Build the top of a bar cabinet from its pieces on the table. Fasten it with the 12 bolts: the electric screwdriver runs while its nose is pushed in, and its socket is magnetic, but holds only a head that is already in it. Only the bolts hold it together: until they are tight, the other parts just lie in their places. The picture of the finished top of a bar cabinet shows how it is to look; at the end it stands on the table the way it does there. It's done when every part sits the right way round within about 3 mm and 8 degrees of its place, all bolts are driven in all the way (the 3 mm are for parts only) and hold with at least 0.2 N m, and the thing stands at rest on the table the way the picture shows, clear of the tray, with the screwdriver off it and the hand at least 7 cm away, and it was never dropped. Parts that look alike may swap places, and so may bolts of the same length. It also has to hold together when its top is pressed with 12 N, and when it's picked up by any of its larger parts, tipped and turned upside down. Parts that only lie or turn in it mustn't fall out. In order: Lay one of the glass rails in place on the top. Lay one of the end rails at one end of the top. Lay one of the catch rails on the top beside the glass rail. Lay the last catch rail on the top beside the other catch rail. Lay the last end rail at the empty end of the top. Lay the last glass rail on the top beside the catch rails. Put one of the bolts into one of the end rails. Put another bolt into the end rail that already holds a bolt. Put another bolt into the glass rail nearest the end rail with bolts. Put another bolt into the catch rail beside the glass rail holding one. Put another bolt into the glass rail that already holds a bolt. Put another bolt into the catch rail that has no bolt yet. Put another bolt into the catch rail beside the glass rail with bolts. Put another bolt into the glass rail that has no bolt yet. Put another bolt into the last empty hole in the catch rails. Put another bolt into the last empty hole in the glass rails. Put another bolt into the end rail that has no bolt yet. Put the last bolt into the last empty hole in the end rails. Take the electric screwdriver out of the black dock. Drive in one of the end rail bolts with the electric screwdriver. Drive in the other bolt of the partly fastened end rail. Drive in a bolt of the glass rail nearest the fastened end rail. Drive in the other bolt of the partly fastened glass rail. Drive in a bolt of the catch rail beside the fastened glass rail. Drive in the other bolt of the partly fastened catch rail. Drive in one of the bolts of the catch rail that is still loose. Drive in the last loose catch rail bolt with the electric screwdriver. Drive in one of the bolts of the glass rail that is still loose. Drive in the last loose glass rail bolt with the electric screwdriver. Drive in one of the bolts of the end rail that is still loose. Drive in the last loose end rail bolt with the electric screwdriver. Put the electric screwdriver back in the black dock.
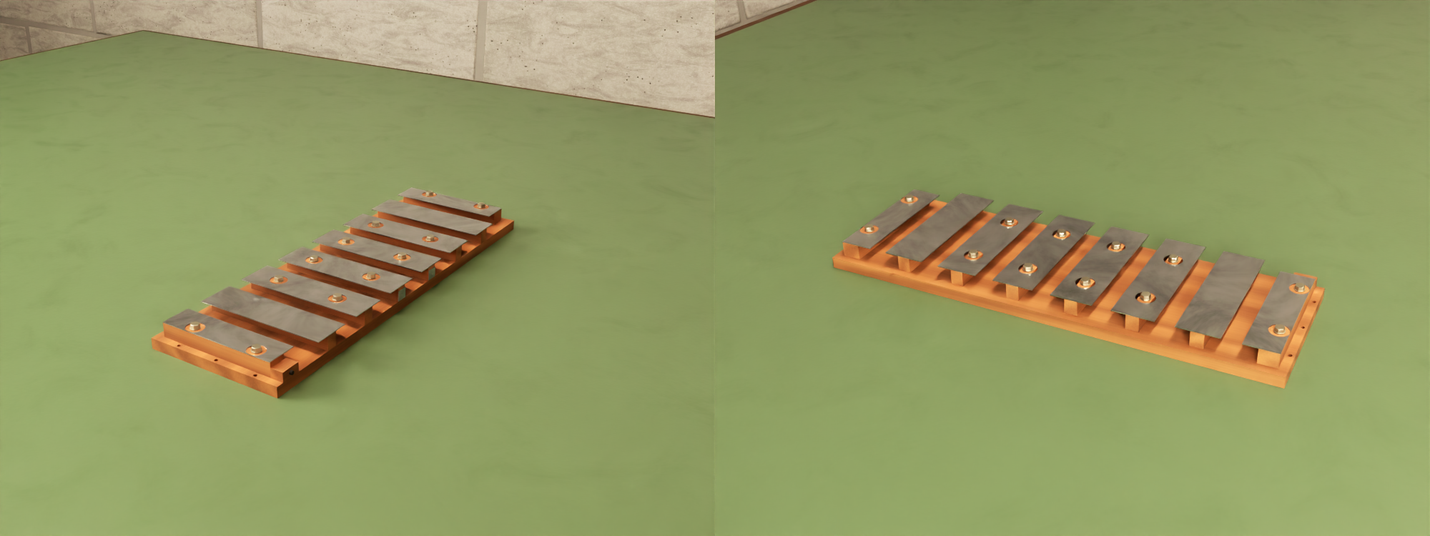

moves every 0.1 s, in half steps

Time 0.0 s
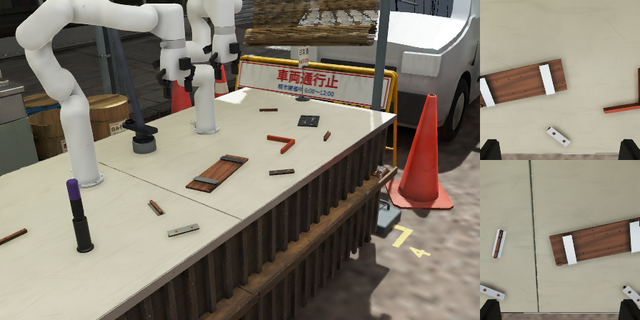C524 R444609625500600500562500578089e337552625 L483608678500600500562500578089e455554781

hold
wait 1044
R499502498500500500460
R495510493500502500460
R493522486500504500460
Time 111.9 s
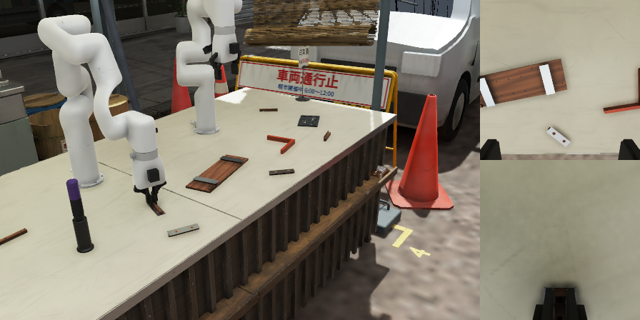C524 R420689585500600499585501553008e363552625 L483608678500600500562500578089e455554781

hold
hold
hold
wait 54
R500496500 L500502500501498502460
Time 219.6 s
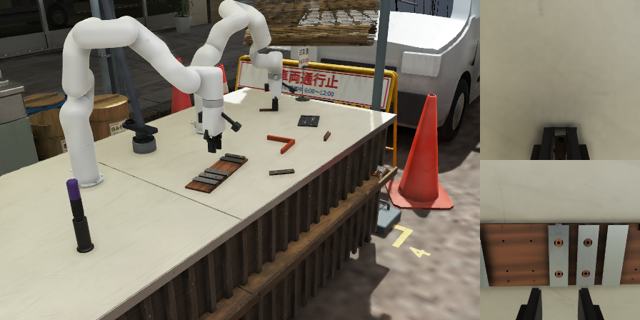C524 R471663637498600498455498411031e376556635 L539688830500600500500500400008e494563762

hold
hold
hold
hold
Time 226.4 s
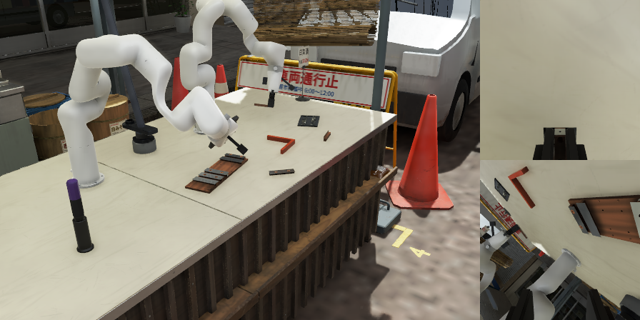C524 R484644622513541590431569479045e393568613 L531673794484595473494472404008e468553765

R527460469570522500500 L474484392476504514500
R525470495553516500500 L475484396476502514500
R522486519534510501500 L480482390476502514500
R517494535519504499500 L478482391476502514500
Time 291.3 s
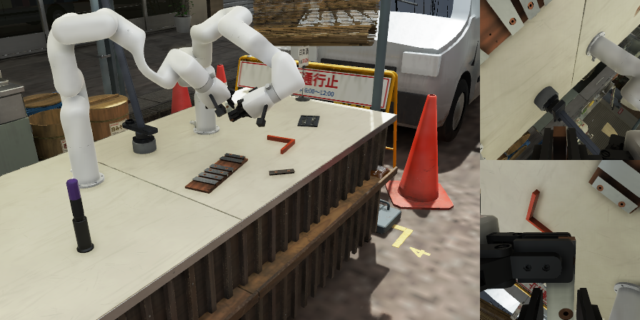C524 R483634666546570554414551507028e360552633 L488641659414550506456430445010e469569715

R501502502
hold
R501500502
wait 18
R500500500500500500472
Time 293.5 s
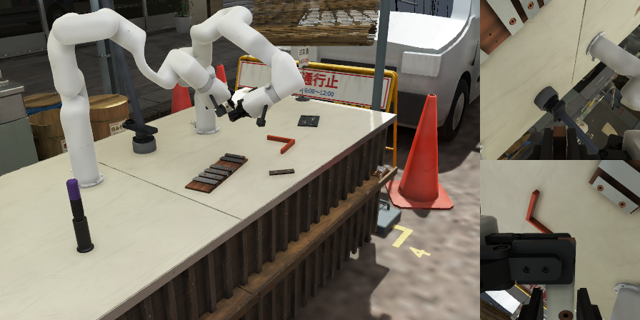C524 R484634666546570554414551508028e360552634 L488641659414550506456430445010e469569715

hold
hold
hold
hold
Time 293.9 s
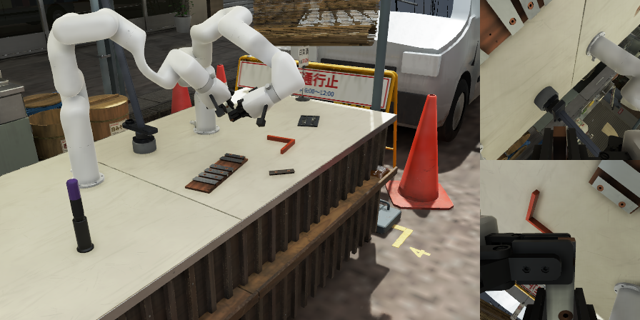C524 R484634666546570554414551507022e360552634 L488641659414550506456430445010e469569715

hold
hold
hold
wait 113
L500500500500500500514
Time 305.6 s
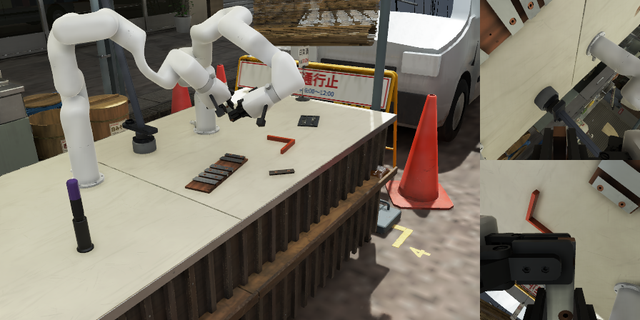C524 R484634666546570554414551507021e360552634 L488641659414550506455430445010e469569715

L500500500500500500512
hold
hold
R497504499 L503498501
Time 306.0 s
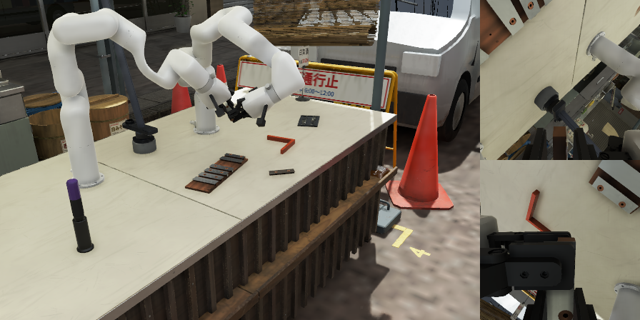C524 R484634666546570554414551508021e360552634 L488641659414550506455430445023e469569715

R482516495496498501500 L519490499
R467530487491494501500 L538480503501500497523
R463540467482486498500 L549474515500500490500
R467548445473478499500 L549474529499498481500e494484516
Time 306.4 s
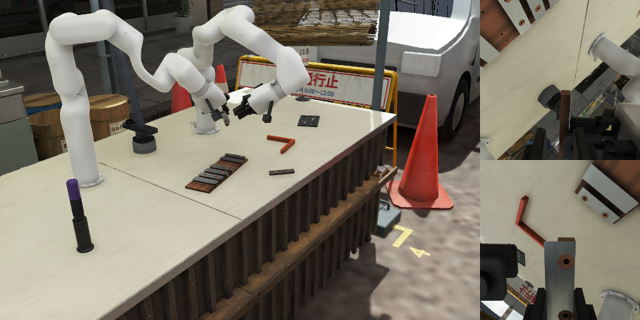C524 R478640663544574551414551499021e358551633 L495637661415553506453431445024e471570715

R467554431464470501500 L550472551498496470500
R462560424461466503500 L552474569500496458500
R459562419460464506500 L553474580500496451500
R458564415460460506500 L553474587501496448500
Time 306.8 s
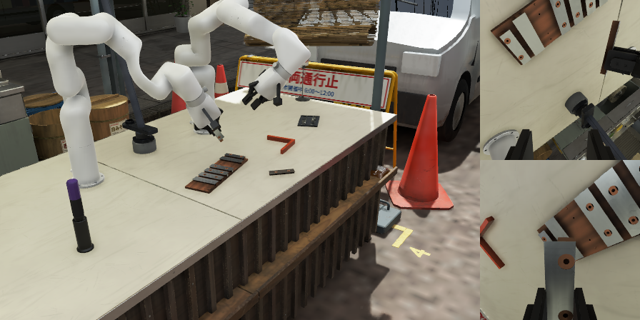C524 R470652647532587538418545465021e359551632 L506632674433574503438446443046e465560729

R459562416462458509500 L557470590500496447500
R459562416464460511500 L556472588500498447500
R461560415465458512500 L556474588500496447500
R460564418466458514500 L555474583500496447500
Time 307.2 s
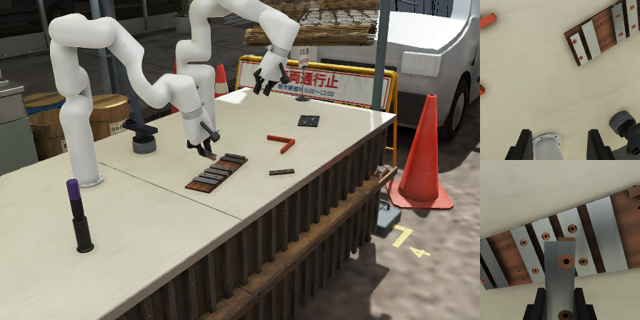C524 R461665629516597520433525431021e363552631 L518626693464593501425472440046e464552765

R464560423469460514500 L551472574501498448500
R467558431474462515500 L549470568501498453500e483526609
R476554451482474512500e540512509 L537478550501498466500
R484550467488484508500 L523488533500498478500
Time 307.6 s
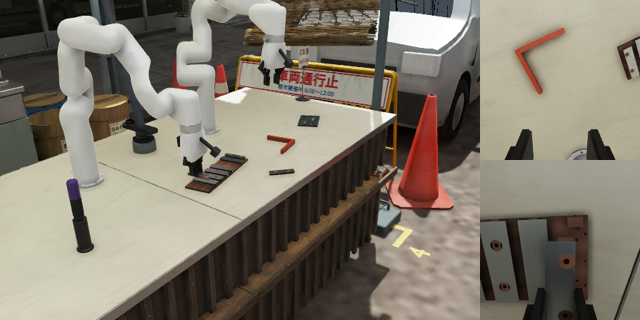C524 R454678614502600504452505413021e372554631 L529620707495600500421496439046e462557788

R494536487494492502500 L507496514502500489500
R498522497
R498512501
L500500500500500500500
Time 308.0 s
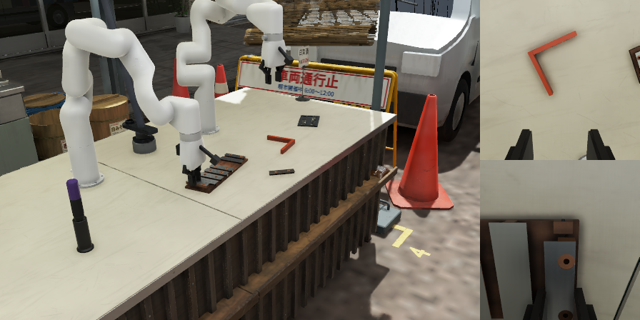C524 R453684612501600502455502411021e376556632 L529620709500600500421500439046e461557791

L500500500
hold
hold
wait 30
R501502502498500501500
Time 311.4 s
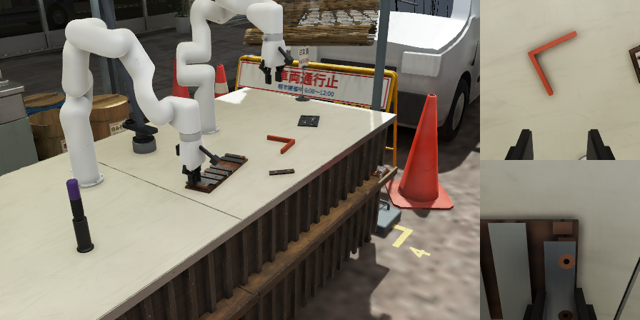C524 R453684612501600502455502411021e376556632 L529620709500600500421500439046e461557791

R501506502
R501508502498498501500
R502510499
R503508501498500501500
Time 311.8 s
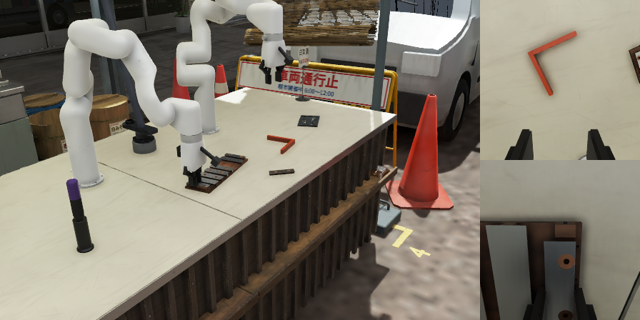C524 R454685612500600500455501410021e377556633 L529620709500600500421500439046e461557791

R502506499
R500504500
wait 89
R498502501501500502515
R498502501501500502503
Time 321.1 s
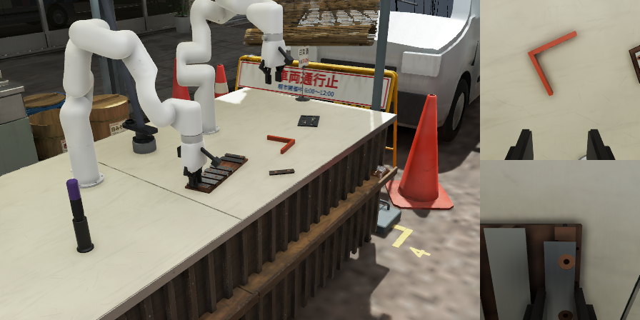C524 R454686612500600500455500411021e378557633 L529620709500600500421500439046e461557791

R498494501 L499504496500498500505
R500476500 L500510486501494497500
R502452496502500499529 L500524471501488497500
R496440488500504500500 L503540452501478494500
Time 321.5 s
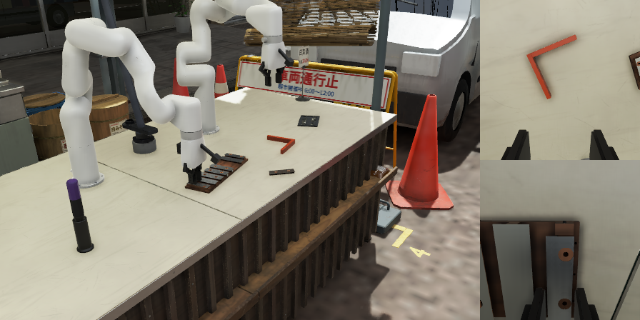C524 R454681612500600501455501411025e374555632 L530622706501600500424501435051e461556788

R482440478500508500500 L505558433500470493500
R469450458500512500500 L503564420499466491500
R454458437500518500500 L503568416499464491500
R445460431501522502500 L502568411499466491500
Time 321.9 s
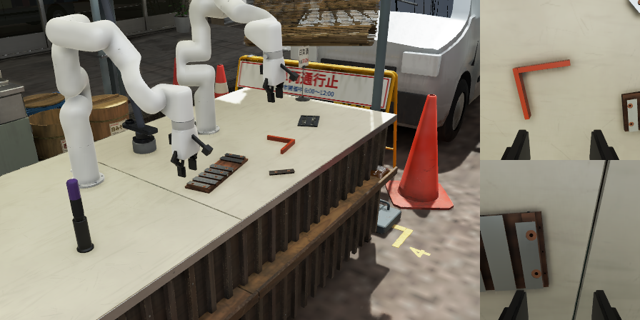C524 R447670604500600500447501415053e362552629 L530635690506600502442505418051e461552771

R443456428500524500500 L505566412497466492500
R436458425499524503500 L506566411495466496500
R435458423499522503500 L509566411495466496500
R437458419501522502500 L506568411496466498500
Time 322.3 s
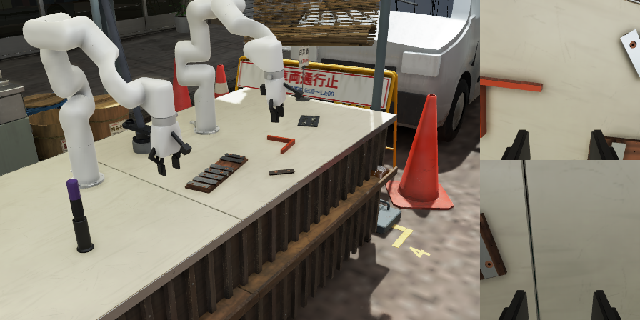C524 R434661588500600500434500425054e348551626 L532650672509600503465506407051e461553746

R439458418500524500500 L504570410496466501500
R440458420498524501500 L506570413494464502500
R441458422499524503500e464504498 L504568414493464505500
R439458423499524503500 L503568413495464506500
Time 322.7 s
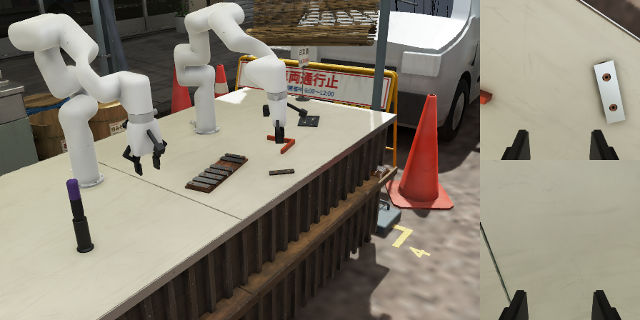C524 R421652571500600500421500438054e338552626 L532664653506600502490503401051e461562723

R441456424500524500500 L505570419496466508500e513564416
R443458428501522502500 L502566433495470506500
R440456420500524500500 L502562450495476506500
R442458426499524503500 L501552470495486503500
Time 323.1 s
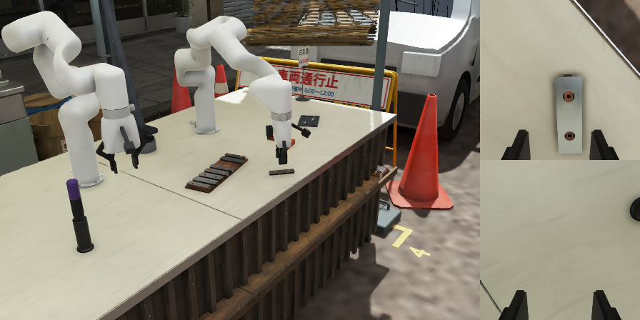C524 R408643555501600500412501453054e334553627 L533679639500600501512501401051e465575708

R438458424499524503500 L503536486498494501500
R440456427500522500500 L500516493
R440456427500524500500
R439454426498524501500
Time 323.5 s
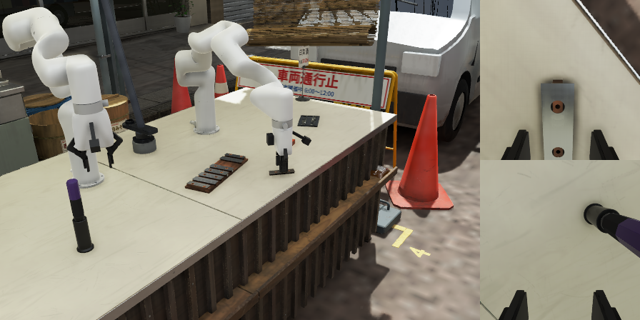C524 R395633539501600500405501470054e336552627 L533683637500600501515501401051e466578706

R441462429499522503500
R447478434500520500500
R464498452500514500500
R478514472
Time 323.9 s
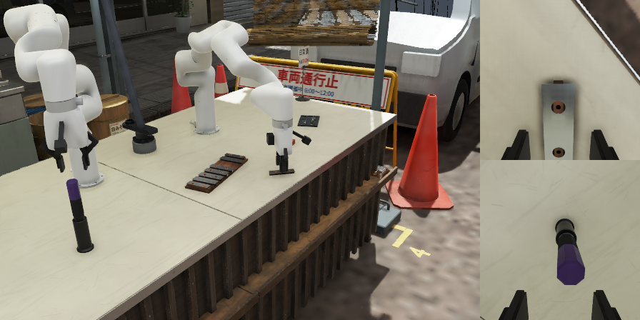C524 R384628526500600500401500484054e344552624 L533683637500600500515500401051e466578706

R490518485500504500500
R497514495
hold
hold
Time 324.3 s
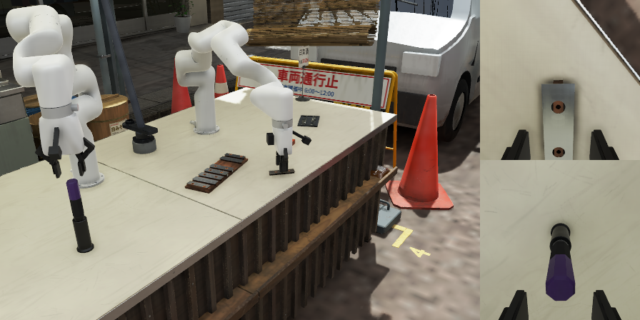C524 R382631524500600501401500485054e346552623 L533683637500600500515500401051e466578706

hold
hold
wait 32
L500506500
L499514503498500501500
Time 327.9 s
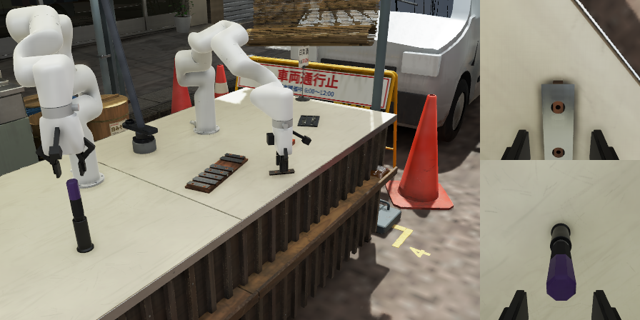C524 R382631524500600500401500485054e346552623 L533684637500600500515500401051e466578706

L498522504
L499520503
L499514498
hold
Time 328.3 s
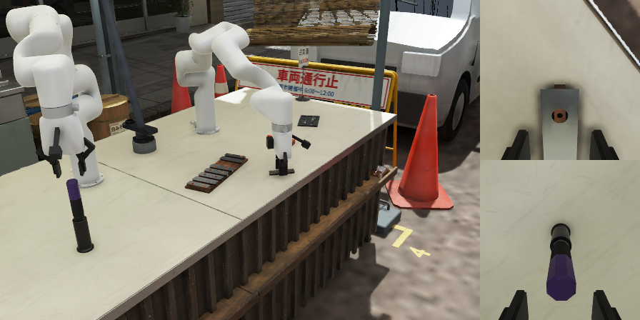C524 R382631524500600500401500485054e346552623 L533688637499600500515500401051e466579705

L501502502500498500500
hold
L500500500500500500460
L502500499500500500460
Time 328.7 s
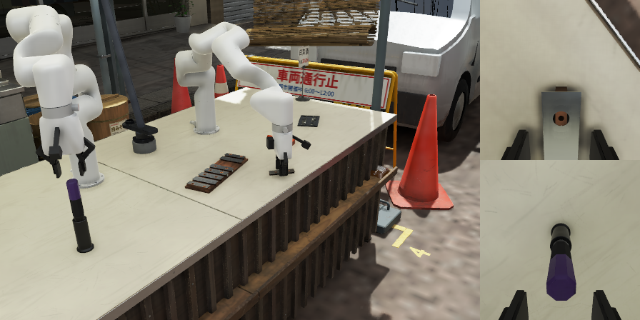C524 R382631524500600500401500485054e346552623 L533688637499600500515500401051e467579705

L500500500500500500460
L500500500500500500460
L500498500500500500465
hold
